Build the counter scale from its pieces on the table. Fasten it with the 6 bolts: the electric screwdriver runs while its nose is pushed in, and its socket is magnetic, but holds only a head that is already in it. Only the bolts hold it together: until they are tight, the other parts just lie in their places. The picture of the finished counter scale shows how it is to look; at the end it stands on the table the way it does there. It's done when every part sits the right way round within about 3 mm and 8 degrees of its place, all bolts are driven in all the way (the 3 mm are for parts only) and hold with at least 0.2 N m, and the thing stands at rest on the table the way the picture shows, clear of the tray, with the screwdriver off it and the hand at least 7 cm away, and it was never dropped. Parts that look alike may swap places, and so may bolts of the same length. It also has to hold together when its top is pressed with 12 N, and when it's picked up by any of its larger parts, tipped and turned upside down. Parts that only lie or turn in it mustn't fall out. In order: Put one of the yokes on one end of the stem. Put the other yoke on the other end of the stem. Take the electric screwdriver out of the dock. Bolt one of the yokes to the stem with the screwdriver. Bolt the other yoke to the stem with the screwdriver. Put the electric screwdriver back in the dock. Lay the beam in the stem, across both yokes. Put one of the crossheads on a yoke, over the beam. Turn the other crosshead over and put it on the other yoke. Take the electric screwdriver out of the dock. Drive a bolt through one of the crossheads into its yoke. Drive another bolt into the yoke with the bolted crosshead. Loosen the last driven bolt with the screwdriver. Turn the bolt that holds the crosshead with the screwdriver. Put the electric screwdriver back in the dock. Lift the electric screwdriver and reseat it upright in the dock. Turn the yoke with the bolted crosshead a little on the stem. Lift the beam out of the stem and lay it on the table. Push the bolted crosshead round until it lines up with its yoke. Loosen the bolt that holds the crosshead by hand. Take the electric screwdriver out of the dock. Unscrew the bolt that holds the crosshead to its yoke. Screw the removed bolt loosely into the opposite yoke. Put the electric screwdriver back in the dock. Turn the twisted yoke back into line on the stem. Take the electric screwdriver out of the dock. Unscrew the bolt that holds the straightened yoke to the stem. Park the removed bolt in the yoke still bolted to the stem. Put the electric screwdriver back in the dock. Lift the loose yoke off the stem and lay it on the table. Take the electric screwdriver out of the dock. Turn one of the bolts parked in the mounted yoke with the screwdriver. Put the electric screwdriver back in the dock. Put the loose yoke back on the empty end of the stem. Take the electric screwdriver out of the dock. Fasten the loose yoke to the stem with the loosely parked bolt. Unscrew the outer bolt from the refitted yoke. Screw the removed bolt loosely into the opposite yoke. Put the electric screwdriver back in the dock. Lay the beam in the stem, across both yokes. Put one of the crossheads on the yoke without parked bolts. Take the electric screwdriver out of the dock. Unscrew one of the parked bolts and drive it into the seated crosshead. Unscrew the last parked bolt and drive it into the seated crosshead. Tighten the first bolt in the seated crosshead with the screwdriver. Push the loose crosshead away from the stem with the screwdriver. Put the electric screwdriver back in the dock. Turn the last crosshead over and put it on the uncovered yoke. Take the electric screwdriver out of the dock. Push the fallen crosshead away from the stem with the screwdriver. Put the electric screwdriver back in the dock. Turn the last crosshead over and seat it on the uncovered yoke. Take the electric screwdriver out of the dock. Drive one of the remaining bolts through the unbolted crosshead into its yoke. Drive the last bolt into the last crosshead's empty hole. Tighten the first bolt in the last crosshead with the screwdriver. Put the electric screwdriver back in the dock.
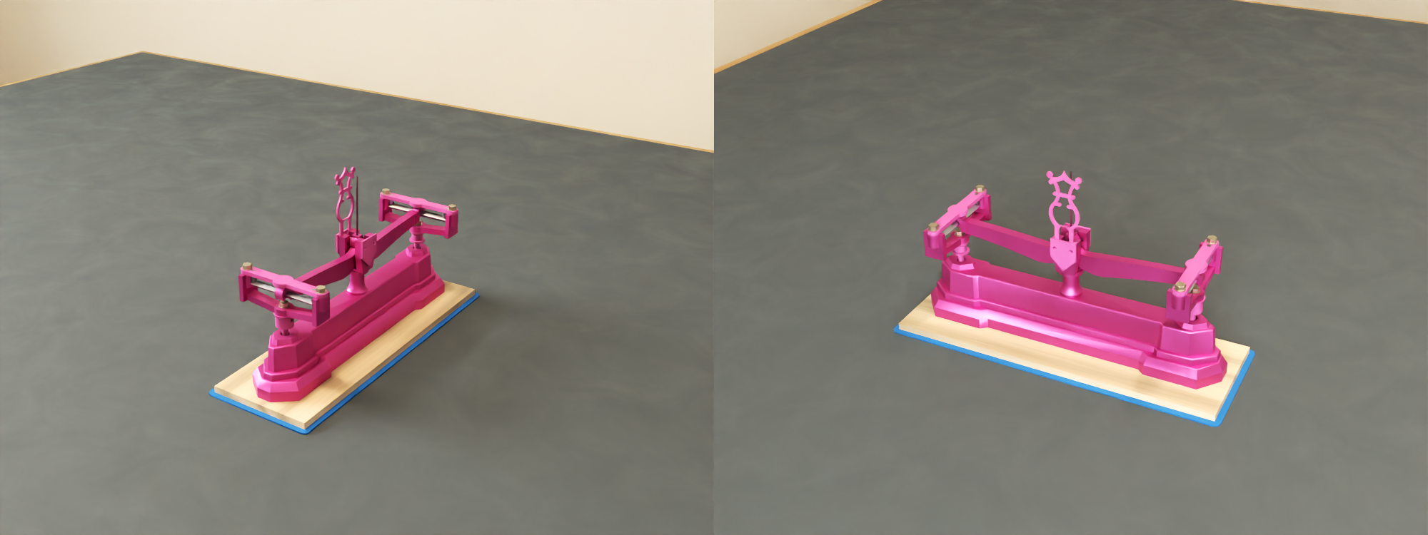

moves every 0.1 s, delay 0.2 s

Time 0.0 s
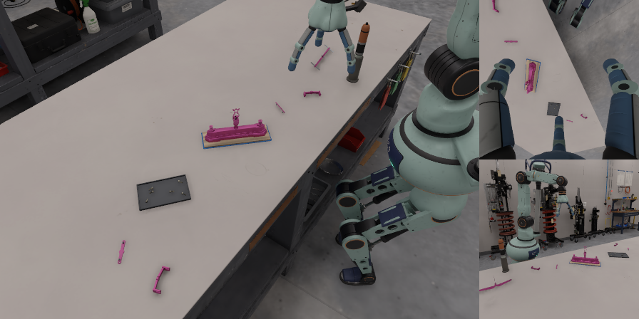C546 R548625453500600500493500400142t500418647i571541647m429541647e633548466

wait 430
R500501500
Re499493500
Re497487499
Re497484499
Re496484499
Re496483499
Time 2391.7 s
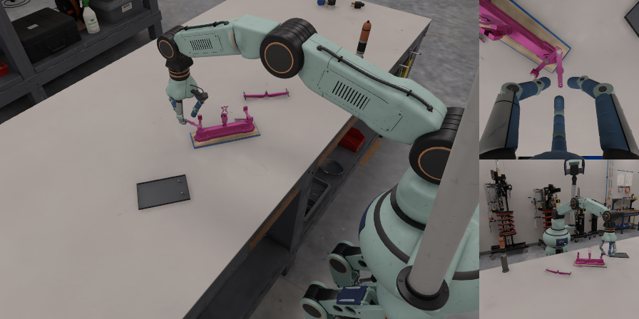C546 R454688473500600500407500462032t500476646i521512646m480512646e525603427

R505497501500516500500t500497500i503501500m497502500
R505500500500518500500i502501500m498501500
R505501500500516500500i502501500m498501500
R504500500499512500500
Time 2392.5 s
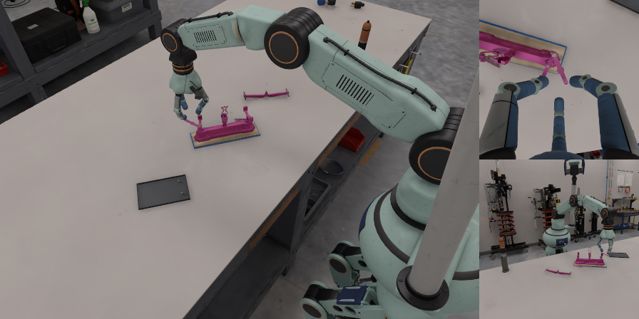C546 R457685474500600500400500497039t500473646i524514646m476514646e527599428

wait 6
R500501500
R500503500
R500505500
R501506500
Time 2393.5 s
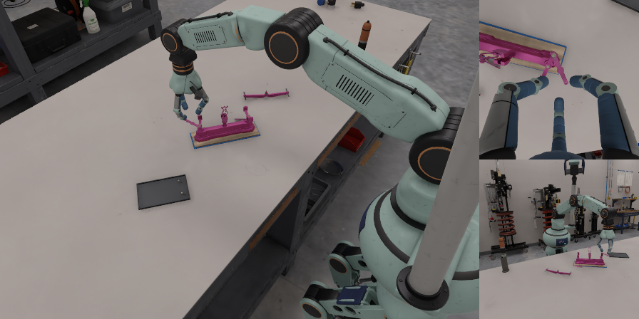C546 R457685474500600500400500497040t500473646i524514646m476514646e527599428

R501506500
R500505500
R500506500
R500506500
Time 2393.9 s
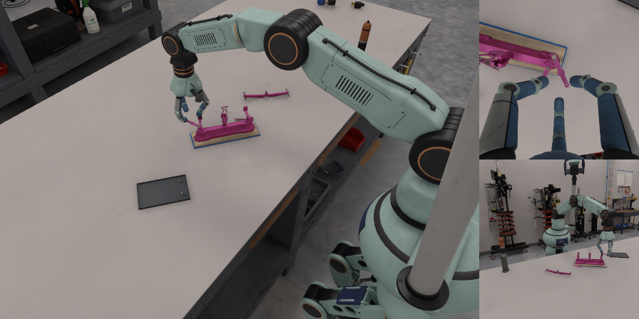C546 R457687474500600500400500497040t500473646i524514646m476514646e527600428

R500505500
R500505500
R500505500
R500505500
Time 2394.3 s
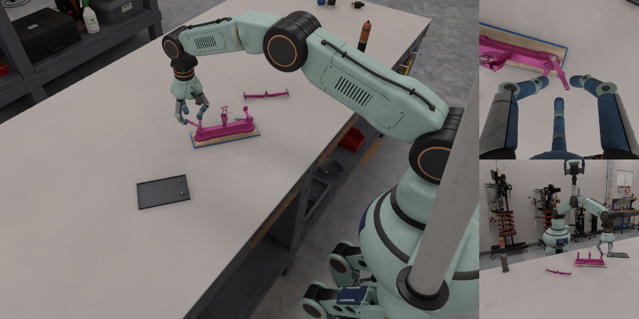C546 R457690474500600500400500497040t500473646i524514646m476514646e527601428

R500505500
hold
R500502500
hold
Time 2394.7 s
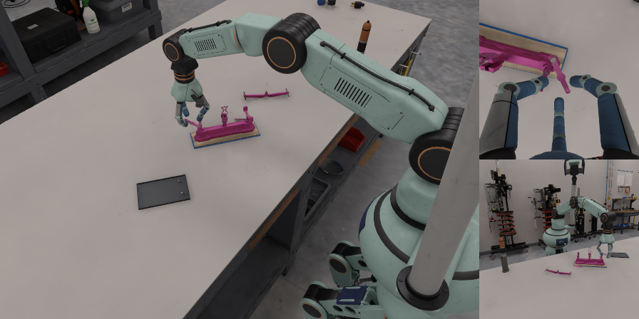C546 R457692474500600500400500497040t500473646i524514646m476514646e526602428

R500500500
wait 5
R500500500500501500500
R500500501500502500500
R500500501500503500500
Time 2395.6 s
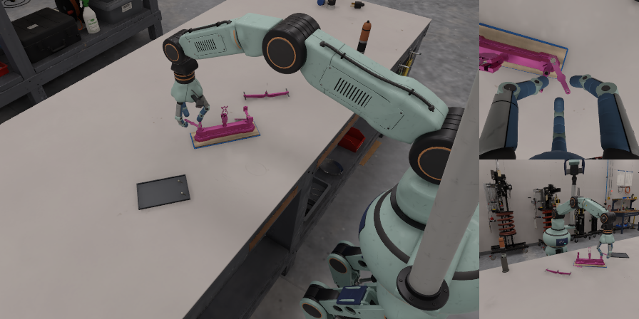C546 R457692474500600500400500497040t500473646i524514646m476514646e526602428

R501500501500504500500
R502500501500505500500
R502500501500505500500
R501500501500504500500
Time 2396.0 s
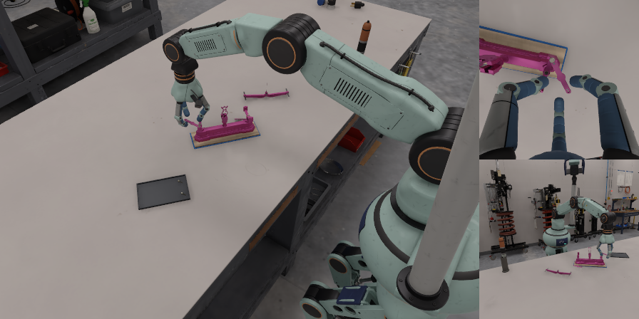C546 R457692474500600500400500501040t500473646i524514646m476514646e526602428

R501500501500504500500
R501500501500504500500
R502500501500505500500
R502500501500505500500
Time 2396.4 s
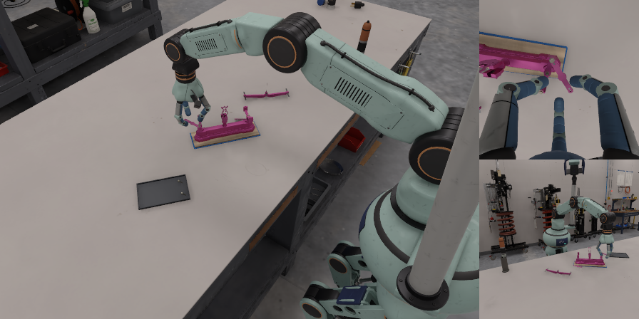C546 R458692474500600500400500508040t500473646i524514646m476514646e527602429

R502499501500504500500
R502500501500504500500
R501500501500505500500
R501500501500505500500
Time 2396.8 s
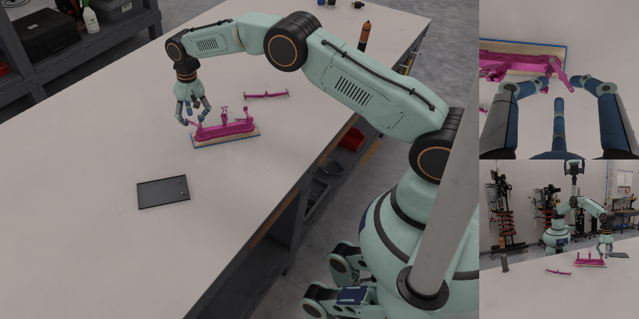C546 R459692475500600500401500516040t500473646i525514647m476514646e527601429

R502500502500504500500
R503500502500504500500i499500500
R502500501500504500500
R501500500500504500500
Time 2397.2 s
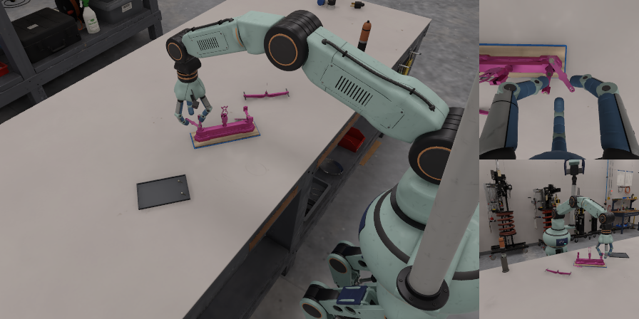C546 R459692476500600500403500523040t500473646i525514647m476514646e528601429

R501500500500504500500
R502500501500505500500
R502500501500505500500
R502500501500504500500
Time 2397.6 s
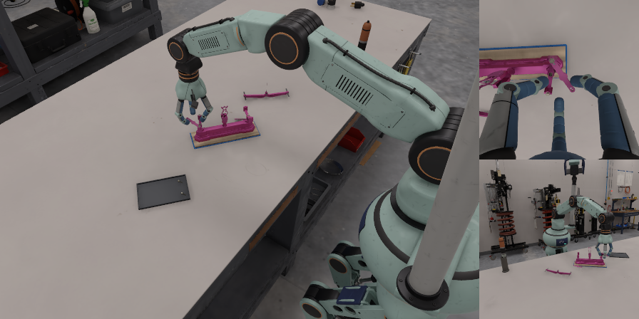C546 R460692476500600500404500529040t500473646i525515647m476514646e528600429

R502500501500504500500i498499499
R502500500500505500500
R502500500500505500500
R502500501500504500500i498499500
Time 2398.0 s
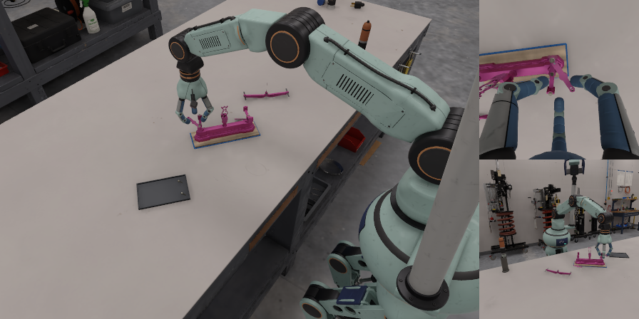C546 R461692476500600500407500536040t500473646i525514647m476514646e528599429

R502500501500504500500i499499500
R502500501500504500500
R502500500500504500500i499499500
R502500500500505500500
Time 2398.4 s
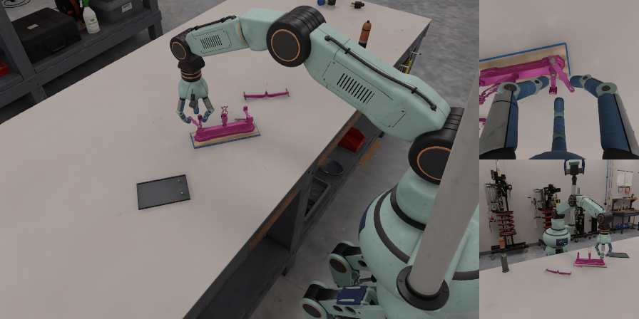C546 R462692476500600500409500542040t500473646i524514647m476514646e529599430

R502499500500505500500
R502499501500504500500
R502500501500504500500
R502501501500504500500
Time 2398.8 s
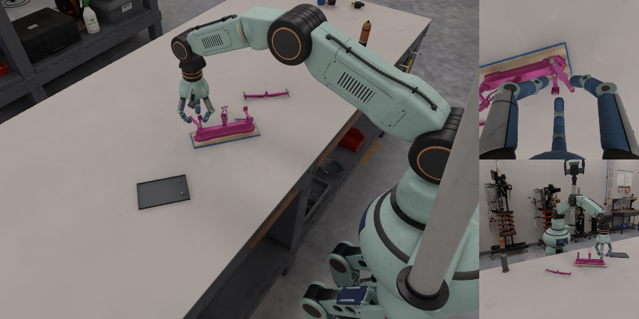C546 R463692476500600500412500548040t500473646i524514647m476514646e529598429

R502500501500504500500
R502500500500505500500
R502500500500505500500
R502500500500504499500i499500499
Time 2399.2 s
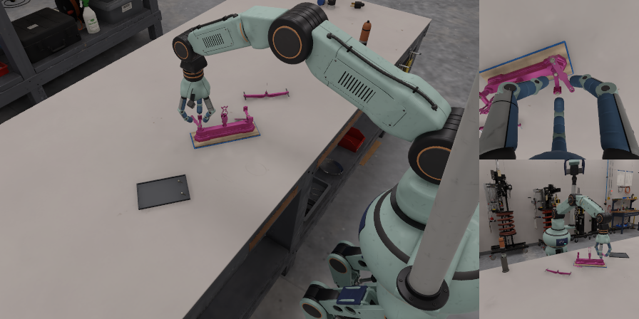C546 R463692477500600500416500554040t500473646i525514647m476514646e530597430

R502500500500504499500
R501501500500505500500
R502500501500504500500
R502500501500504500500i499500500
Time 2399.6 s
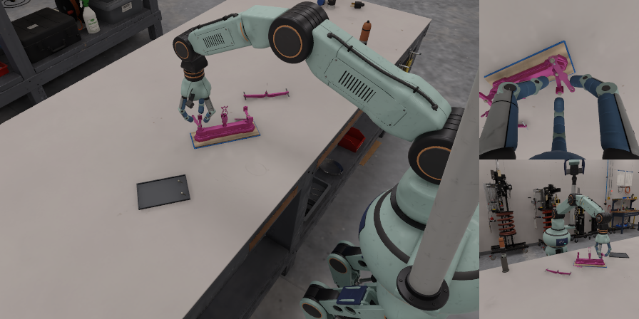C546 R464692477501600500419500559040t500473646i525514647m476514646e530597430

R502500500500504500500
R502500500500504500500
R501500500500503500500
R501500500
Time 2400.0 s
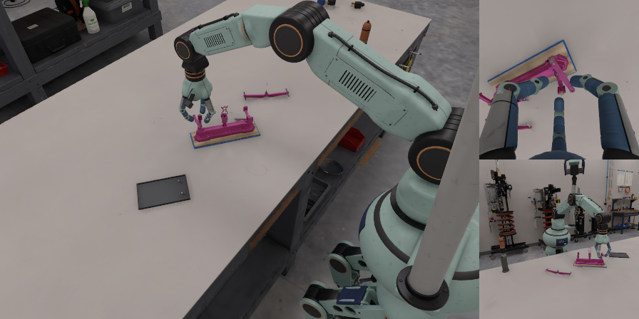C546 R465692477500600500423500564040t500473646i525514646m476514646e530596430

Ri498499500
hold
hold
hold
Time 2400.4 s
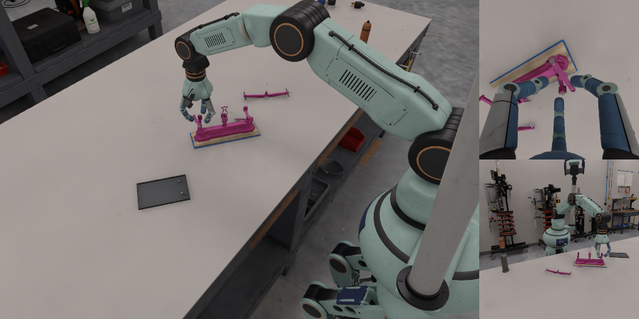C546 R465692477500600500425500566040t500473646i525515647m476514646e530596430

hold
hold
hold
hold
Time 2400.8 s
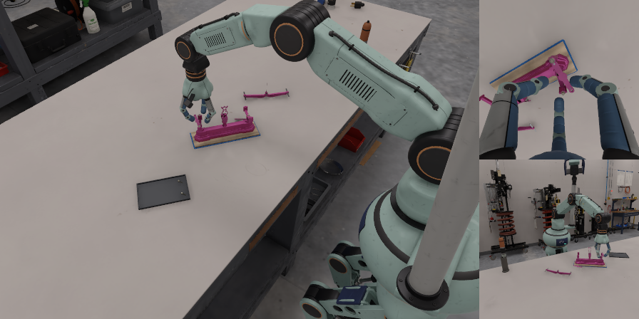C546 R465692477500600500425500566040t500473646i524514647m476514646e530596430

hold
hold
hold
hold
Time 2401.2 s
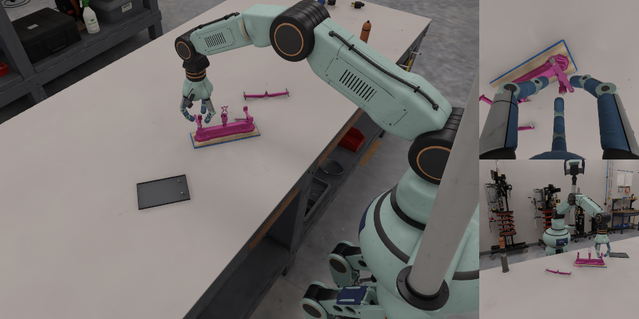C546 R465692477500600500425500566039t500473646i524514647m476514646e530596430

Ri500500499
hold
hold
hold
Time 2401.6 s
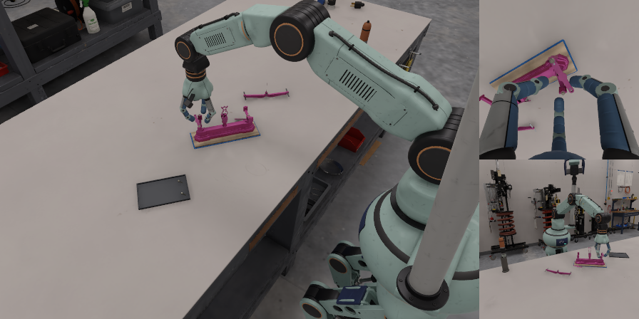C546 R465692477500600500425500566039t500473646i524514646m476514646e530596430

Ri500500501
hold
hold
hold
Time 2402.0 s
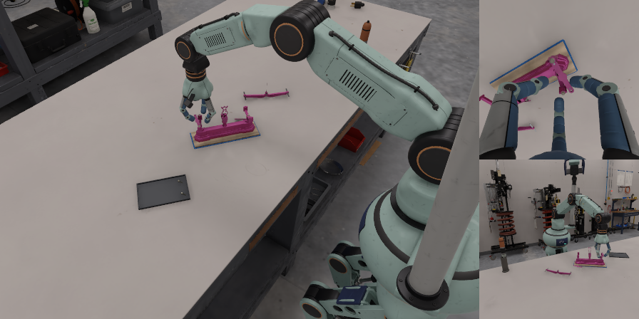C546 R465692477500600500425500566040t500473646i524514646m476514646e530596430

hold
hold
hold
hold
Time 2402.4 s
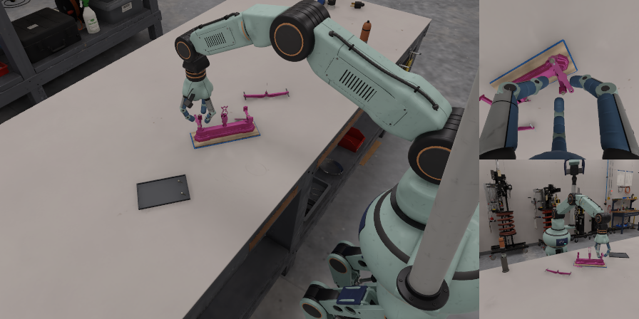C546 R465692477500600500425500566040t500473646i524514647m476514646e530596430

hold
hold
hold
hold
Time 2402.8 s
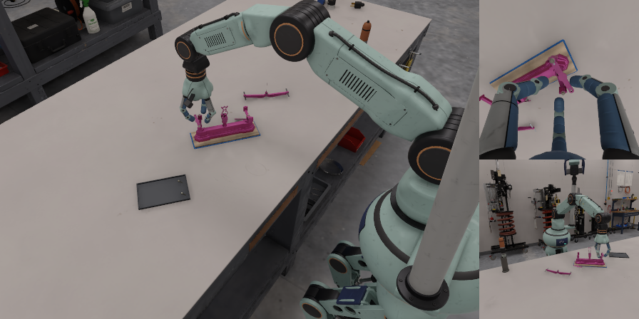C546 R465692477500600500425500566040t500473646i524514647m476514646e530596430

hold
hold
hold
hold
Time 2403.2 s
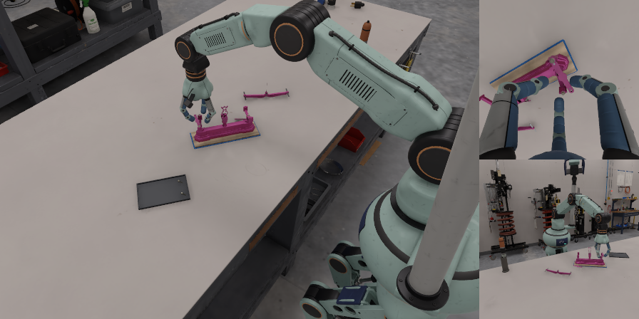C546 R465692477500600500425500566040t500473646i524514647m476514646e530596430

hold
hold
hold
hold
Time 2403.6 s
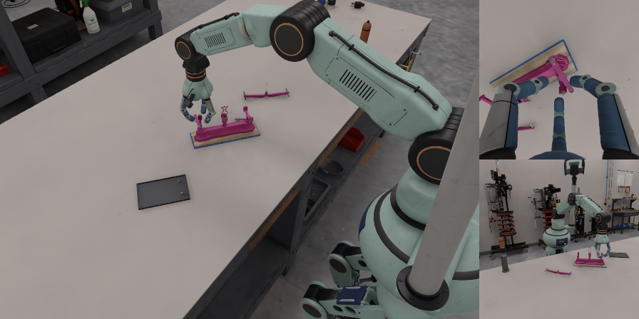C546 R465692477500600500425500566040t500473646i524514647m476514646e530596430

hold
hold
hold
hold
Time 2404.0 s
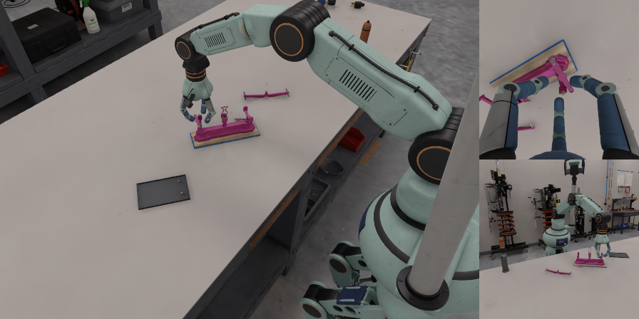C546 R465692477500600500425500566040t500473646i524514647m476514646e530596430

hold
hold
hold
hold
